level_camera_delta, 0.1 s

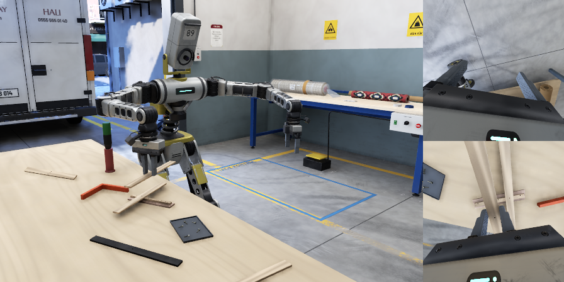R -228 416 1219, 0 100 -1, -92 0 39, 26. L 398 459 1698, 0 100 -1, 17 -1 -99, 110. Base. Camera 1306, 0 24 97, 100 1 0

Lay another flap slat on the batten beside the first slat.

R498544501500500500490
